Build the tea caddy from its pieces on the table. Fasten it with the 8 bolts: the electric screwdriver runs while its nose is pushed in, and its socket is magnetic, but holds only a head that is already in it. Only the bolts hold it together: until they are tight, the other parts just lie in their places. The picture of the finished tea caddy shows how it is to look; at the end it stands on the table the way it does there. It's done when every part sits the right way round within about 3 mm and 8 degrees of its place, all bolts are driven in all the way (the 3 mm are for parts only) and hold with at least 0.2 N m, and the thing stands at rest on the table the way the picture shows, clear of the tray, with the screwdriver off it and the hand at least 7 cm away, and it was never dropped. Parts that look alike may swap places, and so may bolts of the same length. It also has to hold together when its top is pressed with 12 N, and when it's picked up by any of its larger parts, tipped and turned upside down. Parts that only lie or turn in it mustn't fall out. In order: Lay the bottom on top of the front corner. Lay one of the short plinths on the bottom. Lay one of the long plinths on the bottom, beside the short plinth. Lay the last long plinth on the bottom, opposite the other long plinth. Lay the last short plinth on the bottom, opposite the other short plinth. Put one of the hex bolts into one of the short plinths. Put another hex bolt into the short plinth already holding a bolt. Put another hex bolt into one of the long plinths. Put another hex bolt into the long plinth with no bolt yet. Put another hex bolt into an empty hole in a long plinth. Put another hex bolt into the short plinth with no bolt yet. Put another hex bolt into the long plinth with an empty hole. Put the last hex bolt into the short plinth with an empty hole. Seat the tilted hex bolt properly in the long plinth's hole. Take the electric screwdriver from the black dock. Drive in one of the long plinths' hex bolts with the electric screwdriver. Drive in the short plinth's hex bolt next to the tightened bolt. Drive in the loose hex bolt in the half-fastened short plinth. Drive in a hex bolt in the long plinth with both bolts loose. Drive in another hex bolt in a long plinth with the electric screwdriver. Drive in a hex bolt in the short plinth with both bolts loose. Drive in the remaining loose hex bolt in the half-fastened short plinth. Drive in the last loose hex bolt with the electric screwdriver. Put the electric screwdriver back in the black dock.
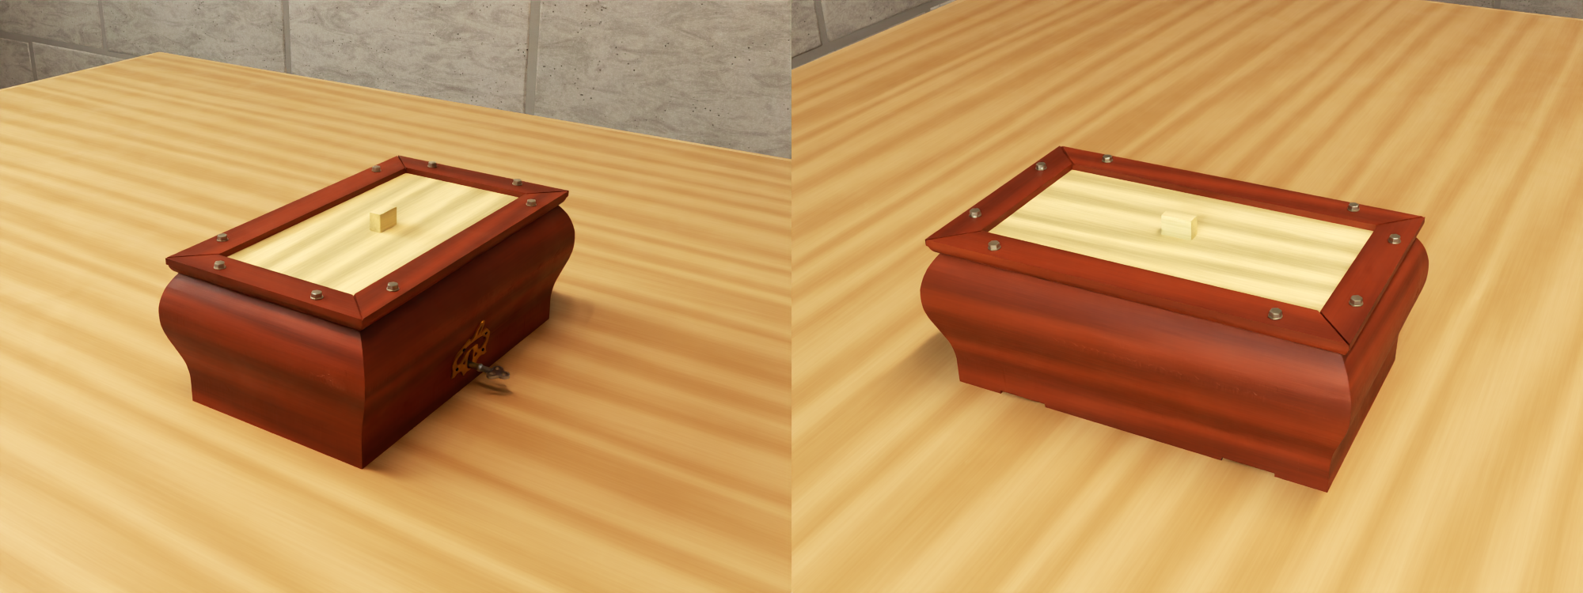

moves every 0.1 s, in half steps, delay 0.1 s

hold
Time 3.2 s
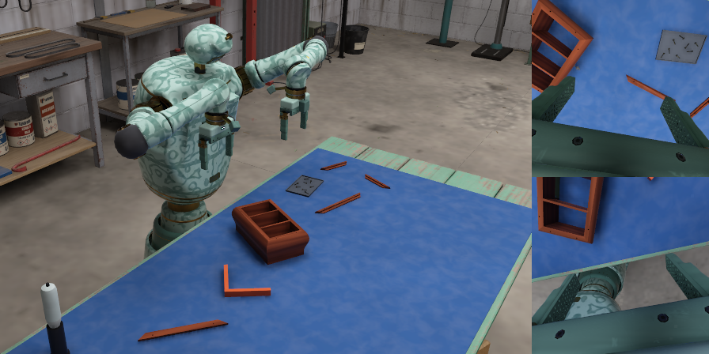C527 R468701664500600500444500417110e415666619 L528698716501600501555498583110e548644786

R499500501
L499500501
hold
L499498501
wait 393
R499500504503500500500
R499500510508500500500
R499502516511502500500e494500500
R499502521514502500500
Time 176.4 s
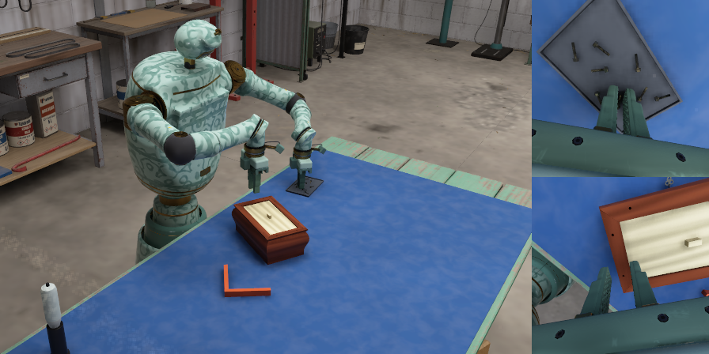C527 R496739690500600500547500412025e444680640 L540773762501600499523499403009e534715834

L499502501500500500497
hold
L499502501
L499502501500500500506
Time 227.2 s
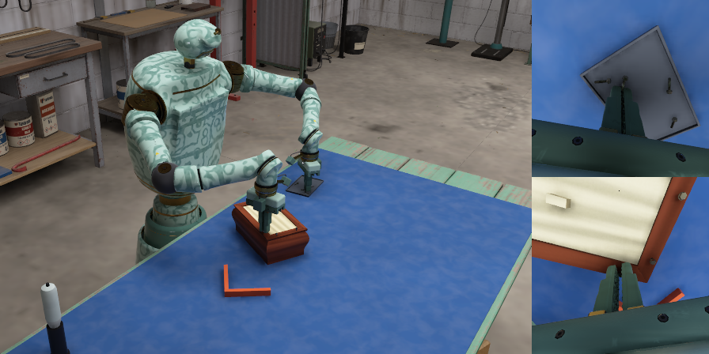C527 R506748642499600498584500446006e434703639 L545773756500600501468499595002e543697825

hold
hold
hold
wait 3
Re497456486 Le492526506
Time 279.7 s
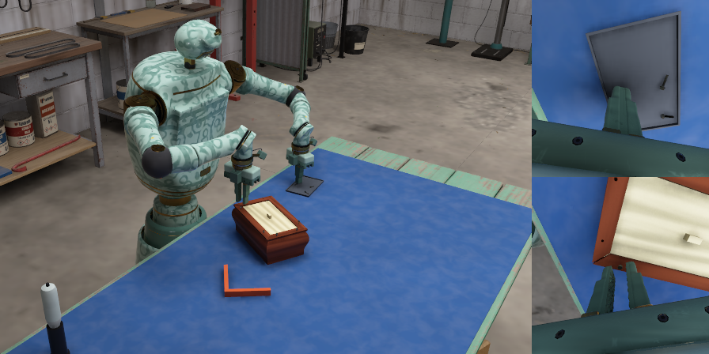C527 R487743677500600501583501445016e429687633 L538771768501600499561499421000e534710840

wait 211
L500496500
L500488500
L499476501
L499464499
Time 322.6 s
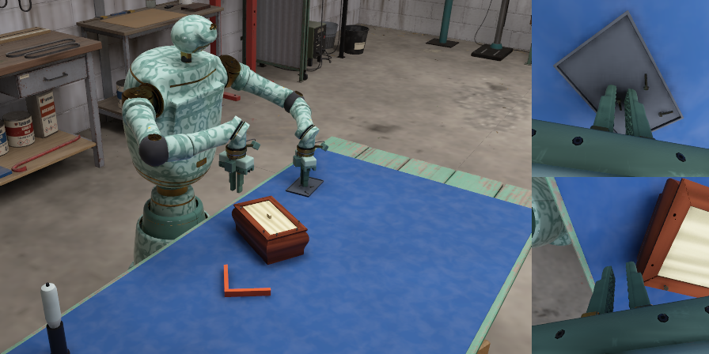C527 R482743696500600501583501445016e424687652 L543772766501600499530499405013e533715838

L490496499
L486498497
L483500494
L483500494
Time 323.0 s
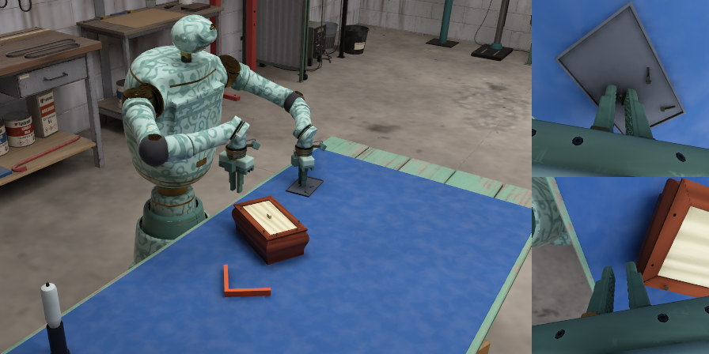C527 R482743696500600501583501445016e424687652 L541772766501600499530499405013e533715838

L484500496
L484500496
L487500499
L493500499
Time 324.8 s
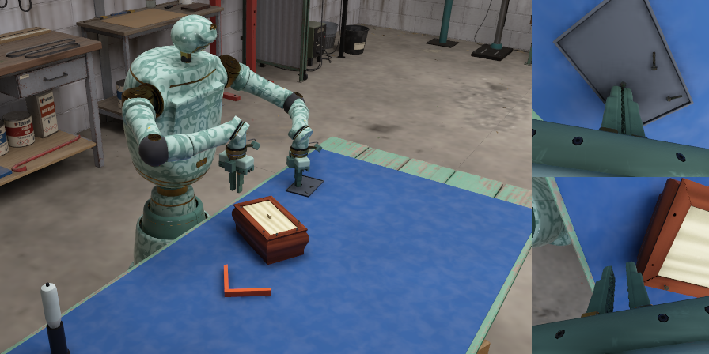C527 R482743696500600501583501445016e424687652 L537773765501600499530499405002e533715837

hold
hold
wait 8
R500498500500498500505 L499500501500500500490
R503492503504494501500 L500490500
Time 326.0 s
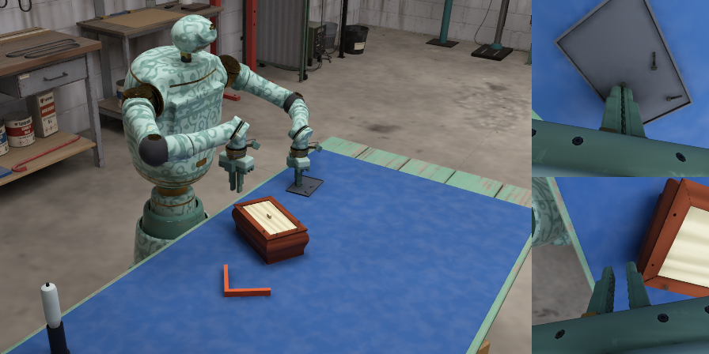C527 R482743696500600501584501445016e424687652 L537773765501600499530499405002e533715837

R510484507506488503500 L499474499499502499500
R516472513511478506497 L494448494497506497500
R520462520518468507500 L489430489494512497500
R527462524525460505500 L479422473489522494500
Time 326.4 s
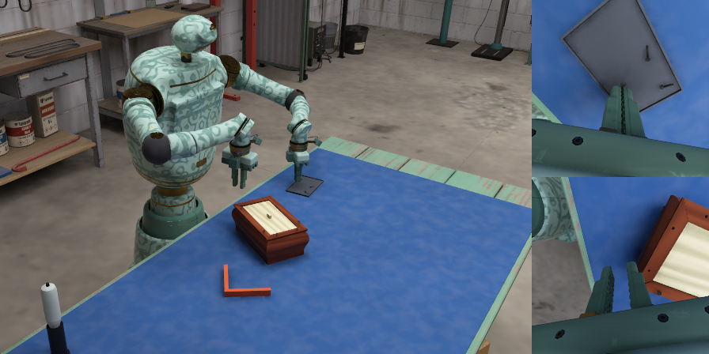C527 R484738698496600508590507457018e426686652 L536765764502600497527497404001e534713837

R531470525528454505500 L469420461484532490500
R531482525530452504500 L461430451483542486500
R531490528533452501500 L457442444479548482500
R533494527534454497500 L451460441479548479500
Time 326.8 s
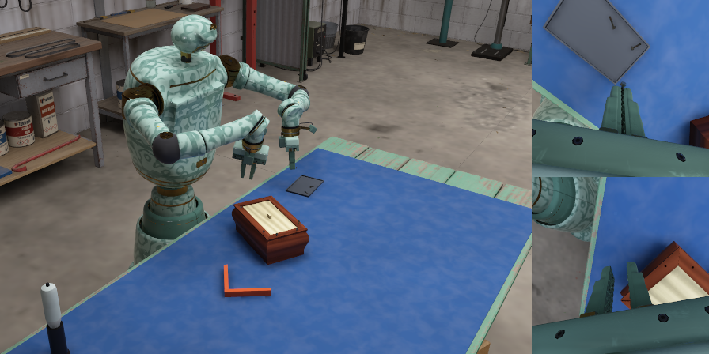C527 R491733704486595526598516493018e433687656 L529749754509598484499484401001e537707834

R533496527534456494500 L450476442480546478500e490528465
R531496528534456494500 L450488442481548473500
R528496525532460493500 L453494445481546470500
R523498522528468491500 L450496445483544469500
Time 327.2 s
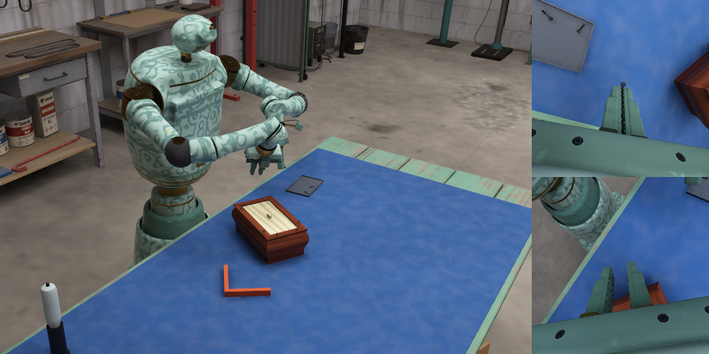C527 R498732710477587544595510530018e441693661 L519744742517592465461474412001e535712826

R517498517521478493500 L450496445483544466500
R509498508513488496500 L453496445484542465500
R504498507506494497500 L452494444486542463500
R500500503501498499500 L454494447488538463500
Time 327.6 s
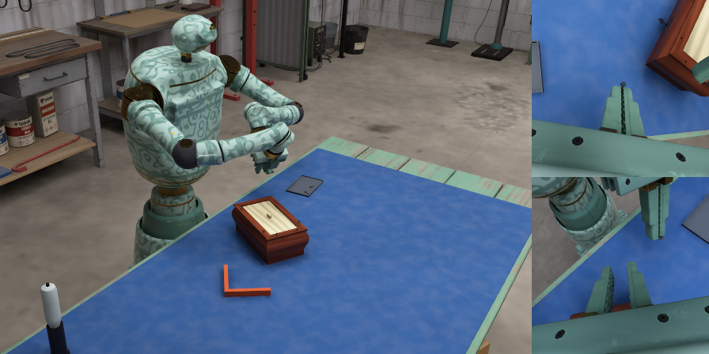C527 R502732713473581552590501544018e446696666 L508743729526581448429480433001e531719817

R499504504 L457494452488534463500
R494512509 L464494462491526469500
R493518513 L474496472494520477500
R493516510 L487498485497510489500
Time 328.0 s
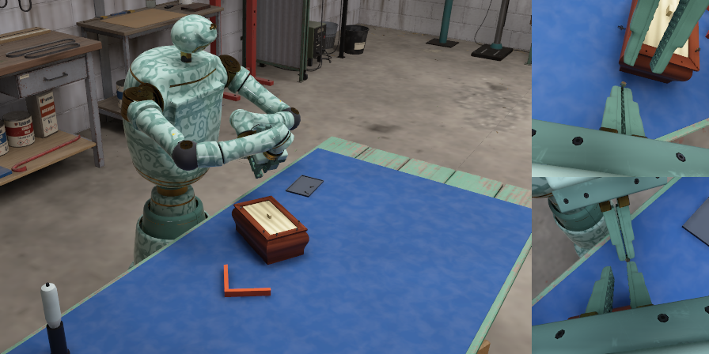C527 R501734714473581553589500545018e446697666 L500742720531570436412496453001e527722809

R494510509 L494500494499504496500
hold
hold
hold
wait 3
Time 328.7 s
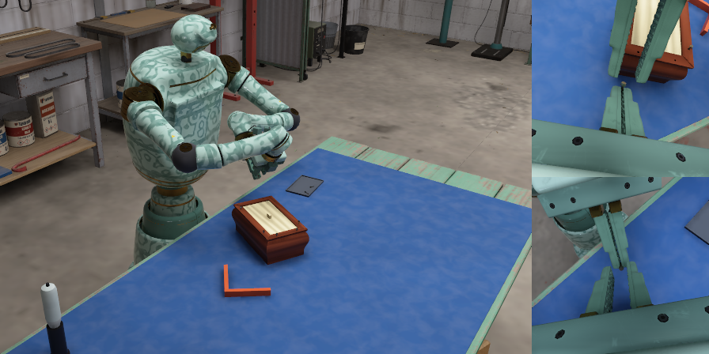C527 R500735715474581553589500545018e445699666 L498742718531569434410498456001e527722807

hold
hold
hold
L499498501
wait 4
R500502503
R499506504
R499508507
R497510509
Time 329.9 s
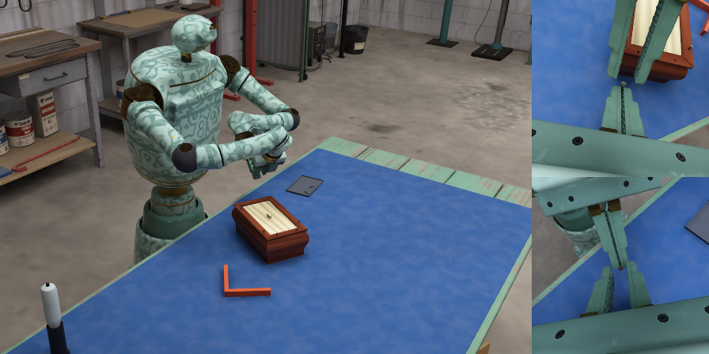C527 R500736716474581552589500545018e445700667 L498742718531569434410498456001e527722807

R496510507
R496508507
hold
R497500503
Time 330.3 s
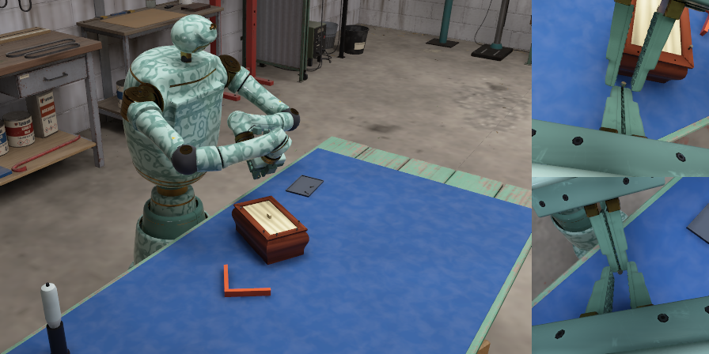C527 R500738717474581552589500545018e445702667 L498742718531569434410498456001e527722807

R499498501500500500482
hold
hold
hold
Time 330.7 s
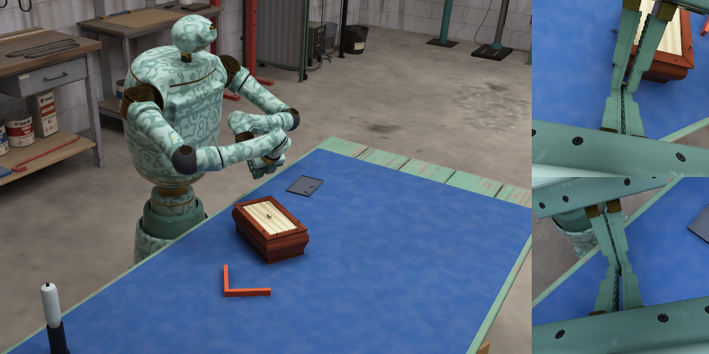C527 R500739717473581552589500545006e445702667 L499742718531569435410499455001e527722807

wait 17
L497500500499500499514
L497500500499500499509
R499500501 L500498500
hold
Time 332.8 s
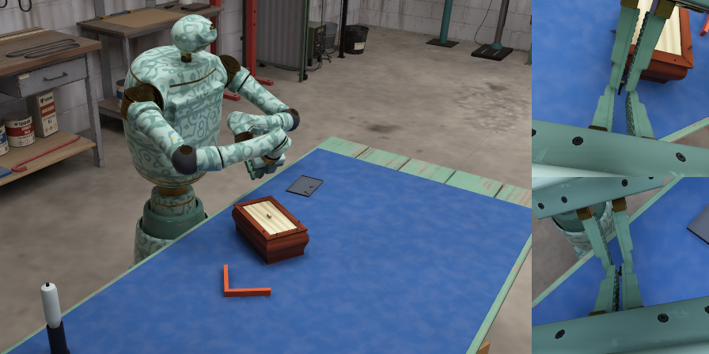C527 R500738717474581552589500545006e445702667 L498742718532568434411499455011e527722807

R499500499 L500496503
R501496496 L496492510
R503496489499500499500 L494488517501500501500
R498498479493500496500 L496486521504500501500e501502507
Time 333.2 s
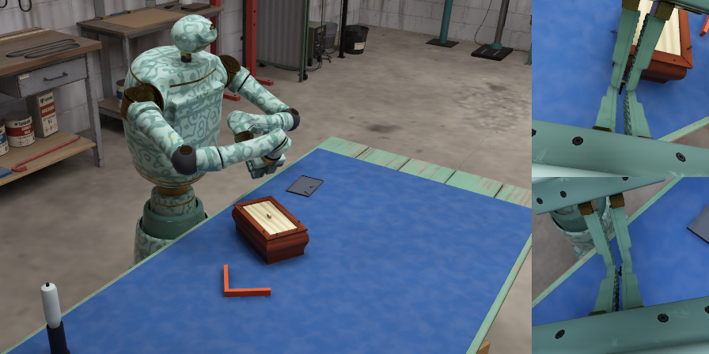C527 R500738717474581553589500545006e445701667 L498741719532568434410499455010e527722807

R490500468484500493500 L506492525507500504500
R480504452473500487500 L526504528513496510500
R473506437462500482500 L548518534521494515503
R464504422453500476500 L568534542527492521500
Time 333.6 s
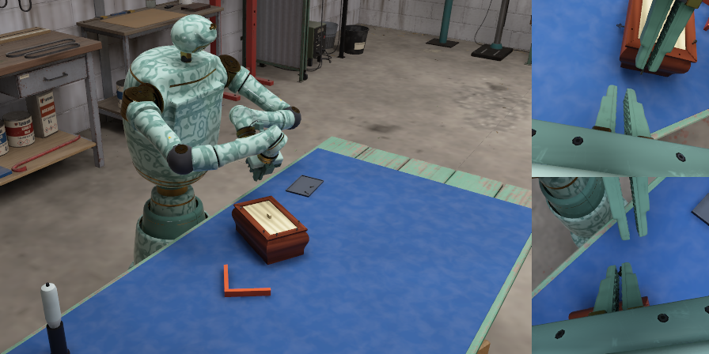C527 R498739710479588542589500545006e441700663 L500740725530573439411498454010e529720811

R463504418450498476500e442492465 L581544549533490524500
R468506430457500481500 L585550553536490524500
R476510445467500485500 L584554555536490524500
R484518465479500490500 L581554552534488522500
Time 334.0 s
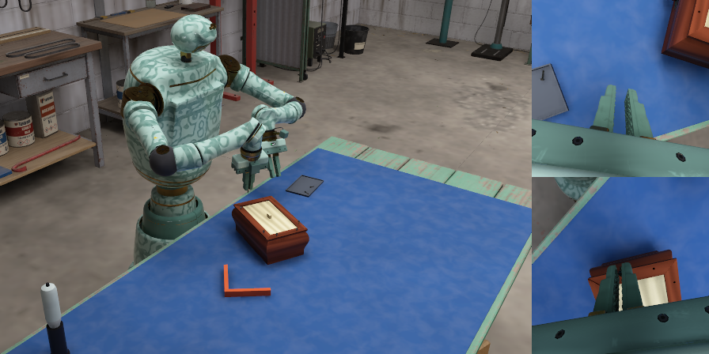C527 R491740693495599510589500545006e429698656 L517749735519589460415495448013e534715822

R490522482487500496500 L580554553536488521500
R497516494 L574552550534488520500
R500508500499500499500 L567548546531490517500
L551538536524492513500
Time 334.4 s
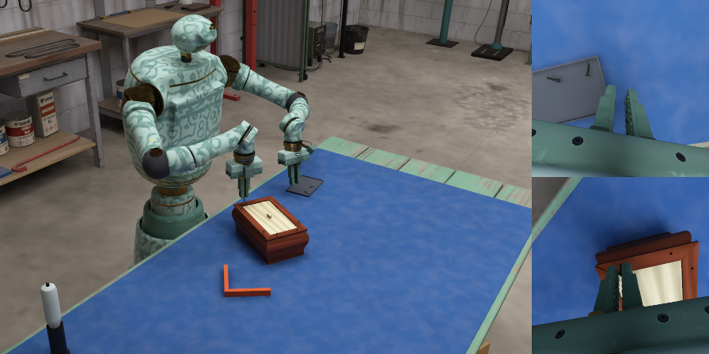C527 R488744688500600499589501545006e425699655 L535762746506599486421496439013e535711826

R497500500 L533530527516494507500
L514520514509498503500
L506512506
hold
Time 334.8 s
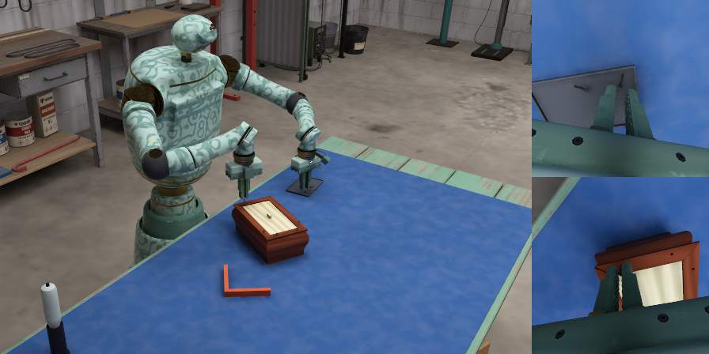C527 R488745688500600499590500545006e424700655 L543769751499600499424498435013e535711824

hold
hold
hold
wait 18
R500500500500500500506
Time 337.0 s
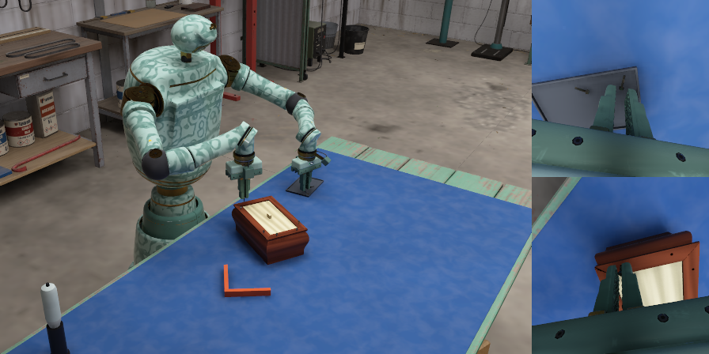C527 R488745688500600499590500545006e424700655 L543769752499600499424499436013e535712824

L497504500
R500502500 L497510500500498500500
R500504500 L499514499
R499504501 L500512500
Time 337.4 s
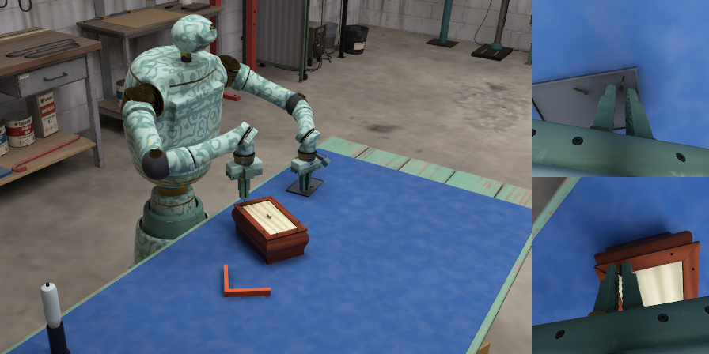C527 R488745688500600499589500545006e424700655 L543771752499600499424499435013e535712824

R499504501 L500510500
R499504501 L499506501
L499504501
R500502500 L499506501
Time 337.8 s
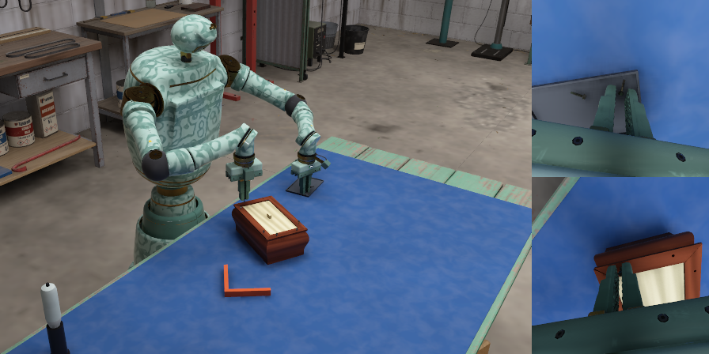C527 R488746688500600499590500545006e424701655 L543773751499600499424499435014e534713823

R500504500
hold
R500502500
R500502500 L499504501
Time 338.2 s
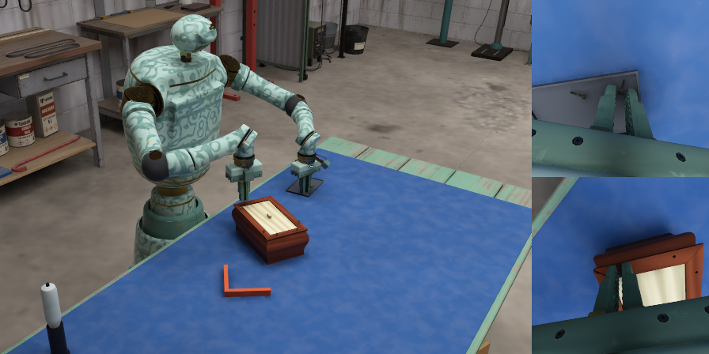C527 R488747688500600499590500545006e424702655 L543773751499600499424499435014e534713823

R500504500
hold
R500502500
R500502500
